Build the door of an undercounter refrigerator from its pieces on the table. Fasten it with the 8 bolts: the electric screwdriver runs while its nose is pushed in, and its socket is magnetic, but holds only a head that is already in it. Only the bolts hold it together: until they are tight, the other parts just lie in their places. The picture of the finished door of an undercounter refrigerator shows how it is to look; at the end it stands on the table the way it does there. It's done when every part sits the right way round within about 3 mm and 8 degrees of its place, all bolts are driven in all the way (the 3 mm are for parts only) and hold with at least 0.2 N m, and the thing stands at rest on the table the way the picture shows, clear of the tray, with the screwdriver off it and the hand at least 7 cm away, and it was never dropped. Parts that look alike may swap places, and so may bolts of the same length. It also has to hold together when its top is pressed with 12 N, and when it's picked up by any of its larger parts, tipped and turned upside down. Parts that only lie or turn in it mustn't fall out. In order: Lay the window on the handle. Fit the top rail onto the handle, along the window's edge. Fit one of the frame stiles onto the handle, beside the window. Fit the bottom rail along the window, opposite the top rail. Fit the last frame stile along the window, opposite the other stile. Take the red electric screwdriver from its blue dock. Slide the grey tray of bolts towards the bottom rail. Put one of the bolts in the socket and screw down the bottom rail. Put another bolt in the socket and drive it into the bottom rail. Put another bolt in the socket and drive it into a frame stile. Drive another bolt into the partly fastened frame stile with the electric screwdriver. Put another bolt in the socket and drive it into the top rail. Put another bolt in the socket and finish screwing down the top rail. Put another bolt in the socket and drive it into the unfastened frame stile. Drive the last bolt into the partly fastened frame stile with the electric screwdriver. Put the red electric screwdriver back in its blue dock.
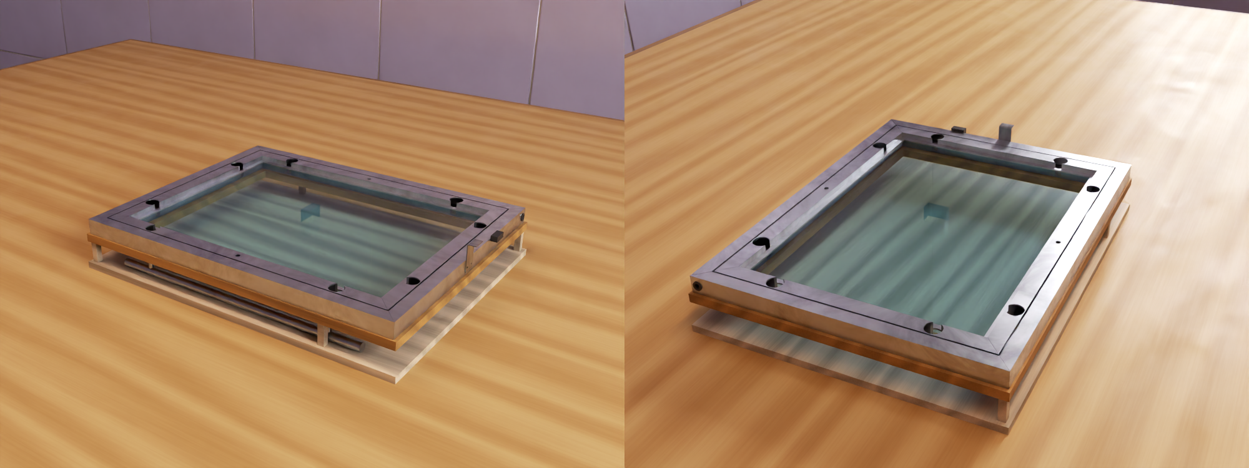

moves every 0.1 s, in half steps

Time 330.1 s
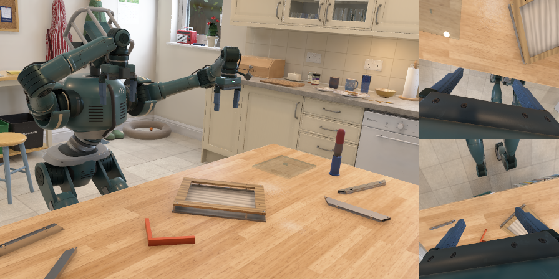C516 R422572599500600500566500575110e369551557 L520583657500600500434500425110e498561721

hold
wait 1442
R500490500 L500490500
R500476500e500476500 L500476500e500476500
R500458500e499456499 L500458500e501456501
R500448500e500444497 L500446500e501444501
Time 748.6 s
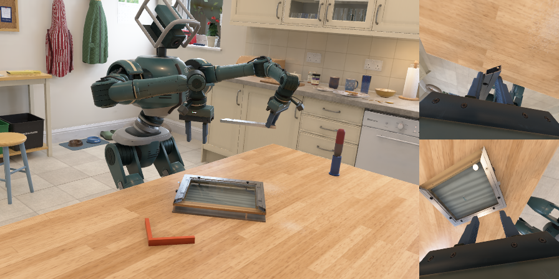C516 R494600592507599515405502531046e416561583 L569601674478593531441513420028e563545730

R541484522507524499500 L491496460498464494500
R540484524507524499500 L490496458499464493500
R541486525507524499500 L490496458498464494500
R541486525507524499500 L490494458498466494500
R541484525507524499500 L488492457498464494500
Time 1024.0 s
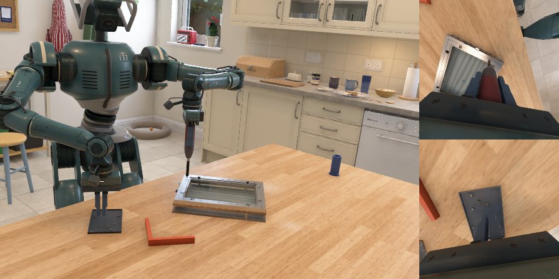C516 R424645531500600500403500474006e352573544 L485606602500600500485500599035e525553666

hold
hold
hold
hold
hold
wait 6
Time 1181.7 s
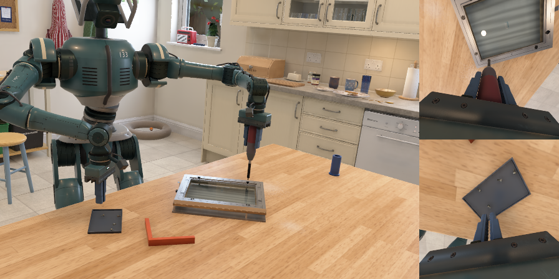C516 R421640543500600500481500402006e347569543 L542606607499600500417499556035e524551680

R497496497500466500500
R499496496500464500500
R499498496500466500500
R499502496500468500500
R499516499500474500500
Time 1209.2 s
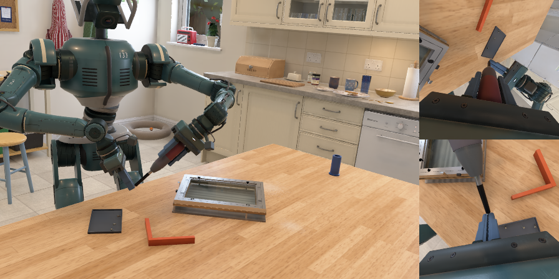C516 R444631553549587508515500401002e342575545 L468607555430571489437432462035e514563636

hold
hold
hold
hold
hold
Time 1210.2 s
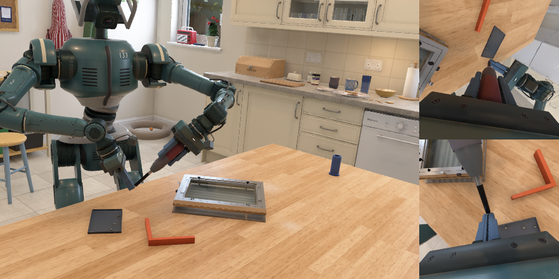C516 R444631553549587508515500401002e342575545 L468607555430571489435431467035e514563636

L497500500476524497500
L497500500473526497500
L499500501473528497500e499502499
L499500501473528497500
L499500501473528497500
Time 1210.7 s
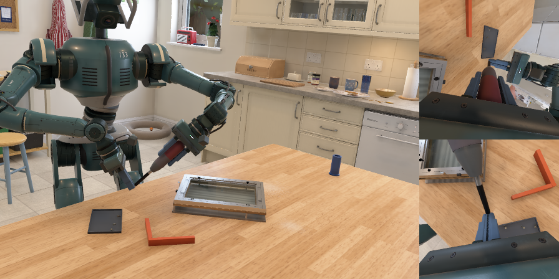C516 R444631553550587508515500401002e342574545 L467607555430571489429429498035e514564636

L499502501472528495500
L499502501472528495500
L499500499472528495500
L499500499473528497500
L499500499473528497500
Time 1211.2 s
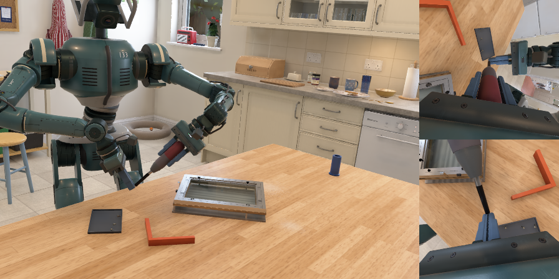C516 R444631553550587508515500401002e342575545 L467607555430571490431436532035e513566636

L497500500472528495500
L497498500472528495500
L499498501472528495500
L499500501473526497500e500500503
L499500501475524498500
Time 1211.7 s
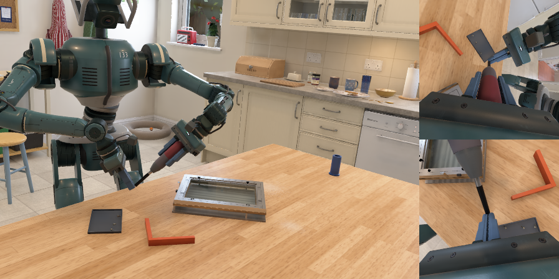C516 R444631553550586508515500401002e342574545 L467607555430571490440450563035e513568636

L497500500477522499500
L497500500485516498500
L499498499490510498500
L499498499494506500500
hold
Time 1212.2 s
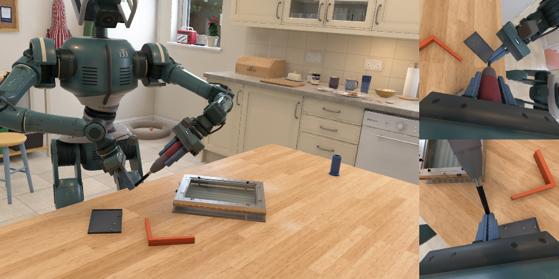C516 R444631553550586508515500401002e342574545 L467607555430571490449460576035e513568636

hold
hold
hold
hold
hold
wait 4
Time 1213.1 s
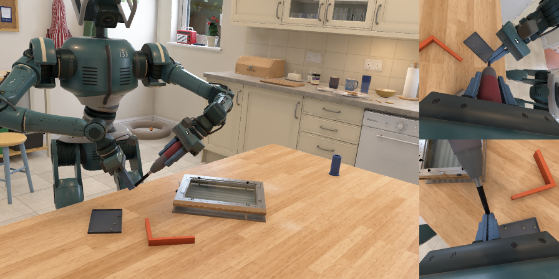C516 R444631553550586508515500401002e342574545 L467607555430571491449460576035e512568636

hold
hold
hold
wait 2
R501500501499500499514
R501500501499500499508
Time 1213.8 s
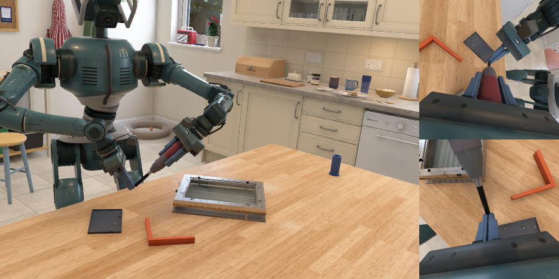C516 R444631553550586507515500401002e342574545 L467607555430571491449460576035e512568636

hold
hold
R500500500
hold
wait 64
R496504498 L504494502
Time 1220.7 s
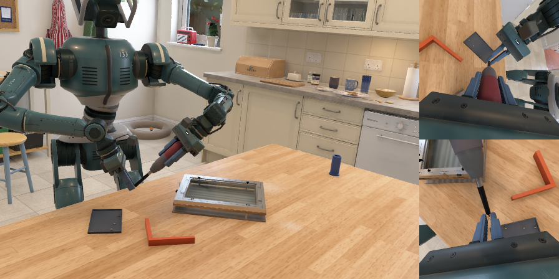C516 R444631553550586507515500401009e342574545 L467607555430571490449460576035e512568636

R490512498500502500500 L510488502
R488516495501508501500 L529484509500498497500
R492512491505518503500 L553484520505494490500
R495506488507526505500 L575486533507492483500
R498504489507532505500 L587490541508490479500e527468543
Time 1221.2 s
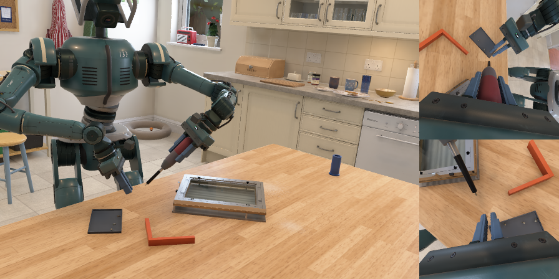C516 R442634551549587504503503400009e340576546 L477604559435576490443461573035e516565640

R497504487508534506500 L591494545508488476500
R497504487508536506500 L591494545508486476500
R497502487508536506500 L589492546508486476500
R495502488508536506500 L591494545510488475500
R497502487510534505500e508500501 L592496547510488475500e513472536
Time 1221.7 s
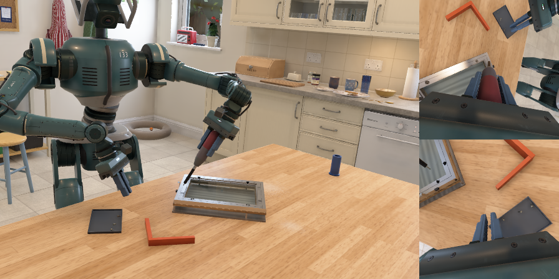C516 R441634548544590496471510405009e342578547 L501603571455589490428471563035e521558652

R497504487510534505500 L593494548510488475500
R497502487508536506500 L595494550508488476500
R498504489508536506500 L598494550508486476500
R497504487508534506500 L598494550509486474500
R497502487508534506500 L598492550509488474500
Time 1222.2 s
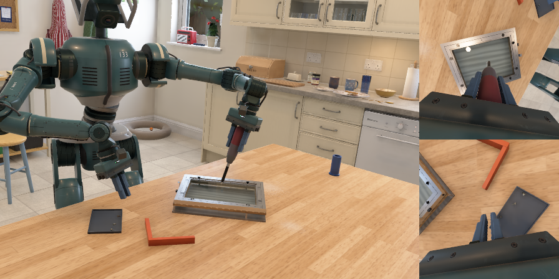C516 R440635544537592490442515420009e345579547 L527602584477597493416484551035e524553661

R497502487508536506500 L596492548510488475500
R497502487508536506500 L595492550508488476500e503482521
R497502487508534506500 L581498543508488479500
R495502488508534506500 L560508532507490483500
R496506490510536505500 L536522516504496489500
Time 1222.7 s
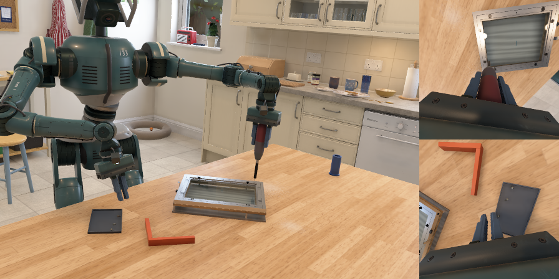C516 R439636541528595487419516444009e348579548 L549602595497600499409498541035e524550666

R498504489510536505500 L515526505
R495504488508534506500 L503518503
R495504488508534506500 L499508501
R496504490508536506500 L497500500500498500500
R496502490508536506500
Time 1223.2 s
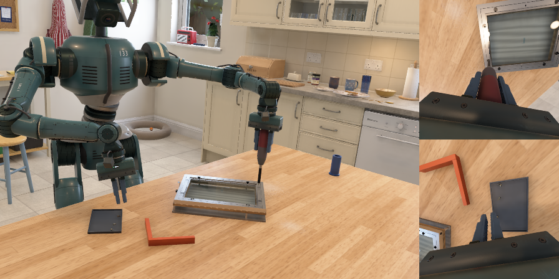C516 R438637538519597487405515474009e353581549 L551606596500600500409500541035e524551667

R496502490508534506500
R496502490510534505500 L500496500
R496502490507534505500
R498500491507536505500
R498502491508536506500
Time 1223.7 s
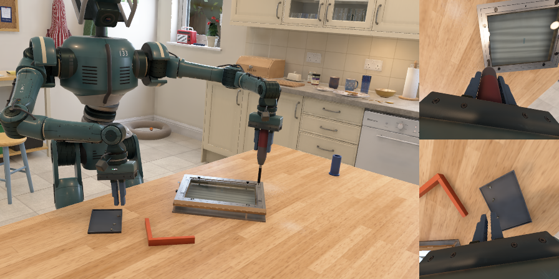C516 R437638535511599490401511507009e357581550 L551606596499600500409500540035e524551667

R496502490510534505500
R496502490510534505500
R495504491508536506500
R498504491508534506500
R498506491508534506500
